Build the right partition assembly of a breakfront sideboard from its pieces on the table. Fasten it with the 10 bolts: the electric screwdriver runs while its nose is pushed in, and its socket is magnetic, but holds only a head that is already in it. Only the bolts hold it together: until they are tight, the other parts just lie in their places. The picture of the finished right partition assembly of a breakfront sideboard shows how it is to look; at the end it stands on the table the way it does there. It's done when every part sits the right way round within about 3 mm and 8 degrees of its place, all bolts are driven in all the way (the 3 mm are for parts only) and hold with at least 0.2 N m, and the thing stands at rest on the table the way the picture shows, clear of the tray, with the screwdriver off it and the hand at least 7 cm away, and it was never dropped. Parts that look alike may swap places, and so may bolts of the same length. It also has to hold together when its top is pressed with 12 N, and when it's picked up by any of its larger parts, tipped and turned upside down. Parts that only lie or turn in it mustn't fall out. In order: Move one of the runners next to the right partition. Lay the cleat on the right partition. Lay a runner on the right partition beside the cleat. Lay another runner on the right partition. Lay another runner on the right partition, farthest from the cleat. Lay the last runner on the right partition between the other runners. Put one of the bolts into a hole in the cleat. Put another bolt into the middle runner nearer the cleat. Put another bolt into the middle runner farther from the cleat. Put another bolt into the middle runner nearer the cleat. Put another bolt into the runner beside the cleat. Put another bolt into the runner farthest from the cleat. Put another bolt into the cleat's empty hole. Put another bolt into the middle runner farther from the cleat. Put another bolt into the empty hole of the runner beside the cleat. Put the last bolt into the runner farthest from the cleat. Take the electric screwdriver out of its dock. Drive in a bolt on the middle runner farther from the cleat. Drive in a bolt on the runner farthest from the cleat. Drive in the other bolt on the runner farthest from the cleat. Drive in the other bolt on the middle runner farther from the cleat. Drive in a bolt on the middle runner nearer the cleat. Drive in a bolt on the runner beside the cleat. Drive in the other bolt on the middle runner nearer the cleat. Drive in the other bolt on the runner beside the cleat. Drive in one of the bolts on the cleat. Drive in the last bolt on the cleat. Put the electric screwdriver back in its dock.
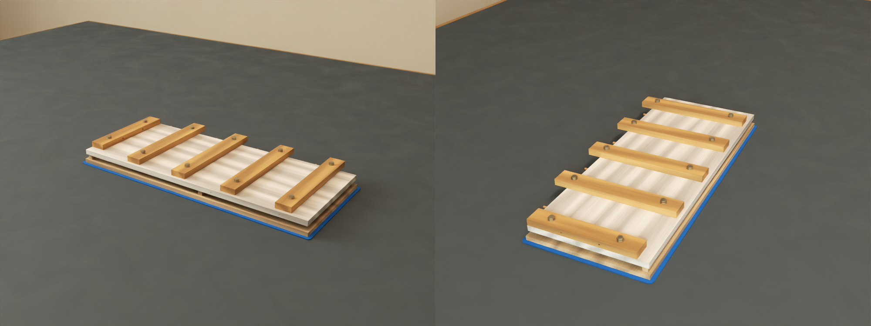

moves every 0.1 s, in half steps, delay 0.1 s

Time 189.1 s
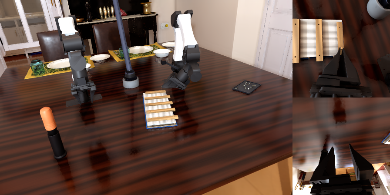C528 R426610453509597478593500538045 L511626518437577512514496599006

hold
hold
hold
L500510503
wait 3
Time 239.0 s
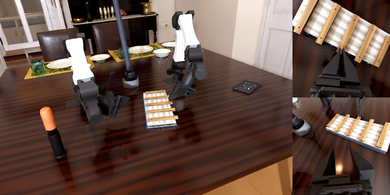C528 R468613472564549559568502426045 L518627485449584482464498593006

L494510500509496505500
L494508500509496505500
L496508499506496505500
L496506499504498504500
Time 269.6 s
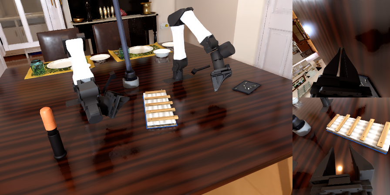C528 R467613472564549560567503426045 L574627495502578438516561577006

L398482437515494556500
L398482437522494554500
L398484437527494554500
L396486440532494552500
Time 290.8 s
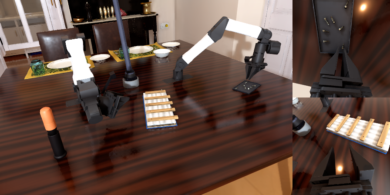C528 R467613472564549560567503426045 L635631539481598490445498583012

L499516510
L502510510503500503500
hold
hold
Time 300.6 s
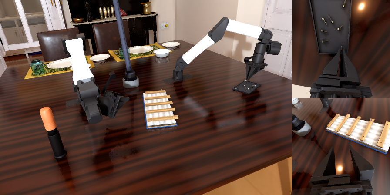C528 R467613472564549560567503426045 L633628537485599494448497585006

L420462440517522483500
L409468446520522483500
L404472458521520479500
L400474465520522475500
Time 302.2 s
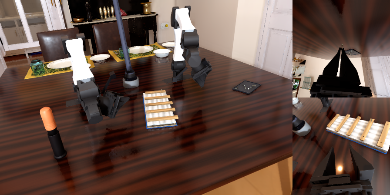C528 R467613472564549560567503426045 L559619498563578501518485597006

L400498438489532477500
L398498447489530479500
L395500456486530480500
L391502463485530481500
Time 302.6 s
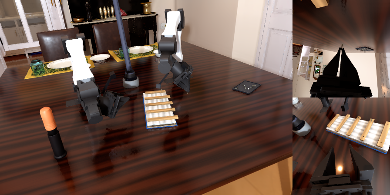C528 R467613472564549560567503426045 L539619486571567480537489592006

L388504470485530484500
L388504476485528484500
L390502483484526485500
L397504489484526488500
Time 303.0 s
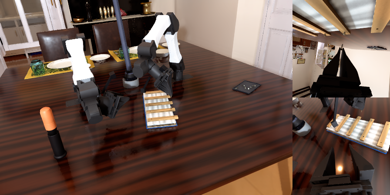C528 R467613472564549560567503426045 L517620481571557459553494584006

L406504497485524490500
L418508502487520491500
L435518504488516495500
L454526504493512496500
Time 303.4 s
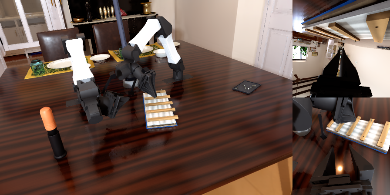C528 R467613472564549560567503426045 L500621481567549444565498576006

L473530503
L489532504
L497524503498502496500
hold
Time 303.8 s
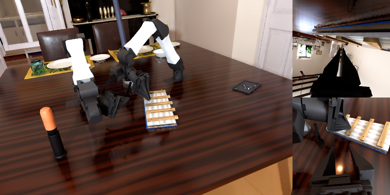C528 R467613472564549560567503426045 L495625481565547440568500573006

hold
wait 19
L499508501499500499500
L499512501500498500500
L497514500500496503500
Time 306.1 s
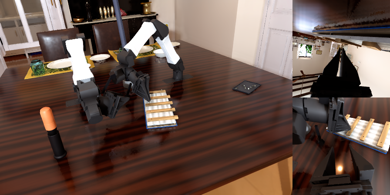C528 R467613472564549560567503426045 L495626481565547440568500573006

L496516502499496504500
L493514502499496504500
L499516501
L499516501
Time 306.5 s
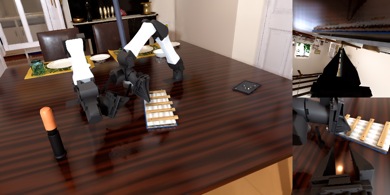C528 R467613472564549560567503426045 L495627481565547441566503575006

L496516504
hold
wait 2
L500516503504500498500
hold
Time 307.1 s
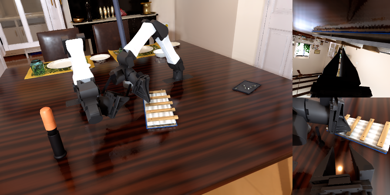C528 R467613472564549560567503426045 L495627481565547441566503575006

hold
L497516503
hold
hold
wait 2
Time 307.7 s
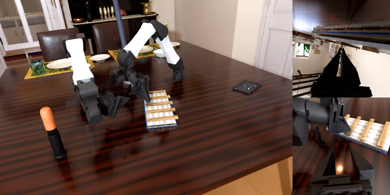C528 R467613472564549560567503426045 L495627481565547441566502575006

hold
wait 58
L499512501503498500500
L500514503
L497514503501498501514
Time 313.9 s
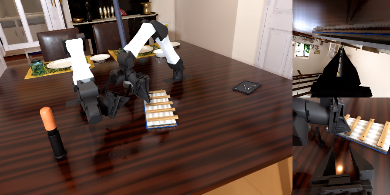C528 R467613472564549560567503426045 L495628481566548441566502575006

L497512503501500501508
hold
L499494501501500501500
L496466502500500503500
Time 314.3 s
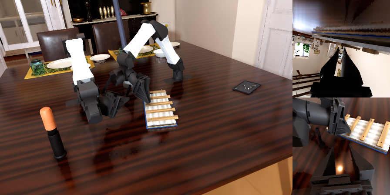C528 R467613472564549560567503426045 L495628481565548441566503575014

L503446500502500504500
L518436497507498507500
L543448503522496506500
L573472511536492508500
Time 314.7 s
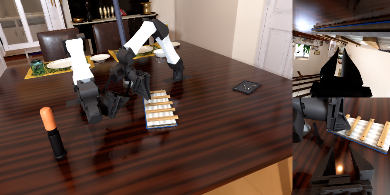C528 R467613472564549560567503426045 L497621482566551444565499576014

L595490520549492511500
L605494529556494518496
L604494536557500523500
L599494539557506529500
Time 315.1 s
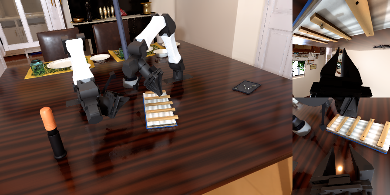C528 R467613472564549560567503426045 L516620485563571468562479575009

L596496539553512534500
L594498535548514540500
L594498532540520543500
L594498524530524548500
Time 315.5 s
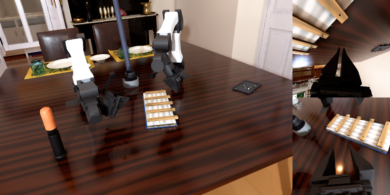C528 R467613472564549560567503426045 L535620492543590493574469560009

L599504521522530551500
L600510516513532552500
L603512516503532551500
L605514518495534549500
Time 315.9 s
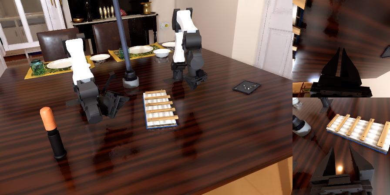C528 R467613472564549560567503426045 L554621496511599501591489540009

L607518517483534544500
L606518516474532538500
L607518517467530532500
L609518519462528525500
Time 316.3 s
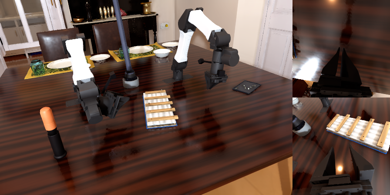C528 R467613472564549560567503426045 L575624501482598491596519518009

L611516523454524518500
L611516526451522513500
L610516530449520503500
L608514534447518496500
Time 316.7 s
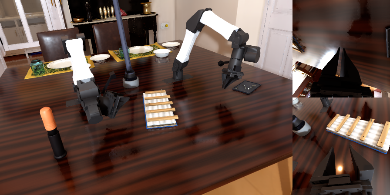C528 R467613472564549560567503426045 L595627506468589468595532495009

L603510540448516492500
L599506542450512488500
L589504541455508484500
L576500541461506481500
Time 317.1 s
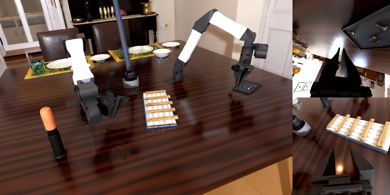C528 R467613472564549560567503426045 L615628514470576442595520476009

L559508536469504483500
L541522529475502489500
L527532518484500494500
L510536509
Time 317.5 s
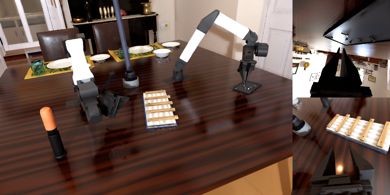C528 R467613472564549560567503426045 L625630521476567430596505471009

L502530504
hold
L499514501
hold
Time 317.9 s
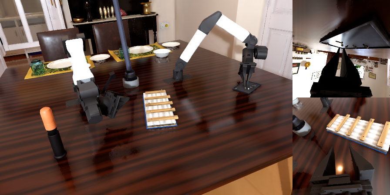C528 R467613472564549560567503426045 L626633522476566429596503472009

hold
hold
hold
hold
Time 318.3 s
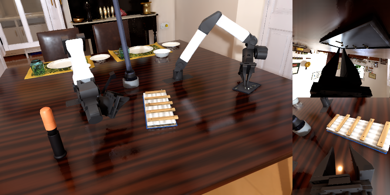C528 R467613472564549560567503426045 L626633522476566429596503471009

hold
hold
hold
hold
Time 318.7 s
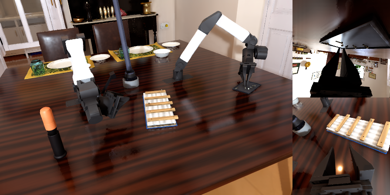C528 R467613472564549560567503426045 L626633522476566429596503471009

hold
hold
hold
hold
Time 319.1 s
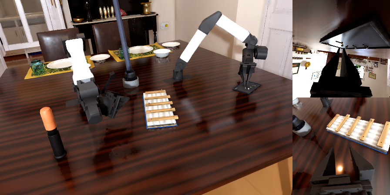C528 R467613472564549560567503426045 L626633522476566429596504471009

hold
hold
hold
hold
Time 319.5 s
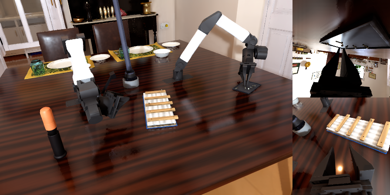C528 R467613472564549560567503426045 L626633522476566429596504472009

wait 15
L499514501
L502518504499502501500
L500520506
L502520504500504500500
L502518504
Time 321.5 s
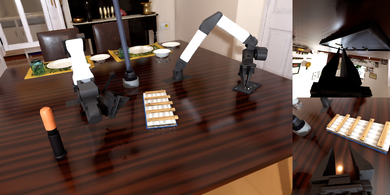C528 R467613472564549560567503426045 L626635522475566429595504470009

L500518506
hold
hold
hold
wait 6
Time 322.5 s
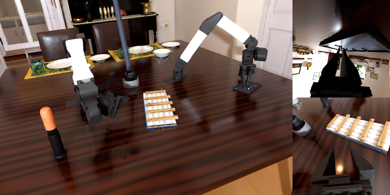C528 R467613472564549560567503426045 L626635522475566429595503469009

hold
hold
hold
hold
hold
hold
hold
hold
hold
hold
hold
L499518507503500503490
hold
hold
hold
L500518506
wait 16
L500516506501500501500
L499492499500502500500
L498464490497502497500
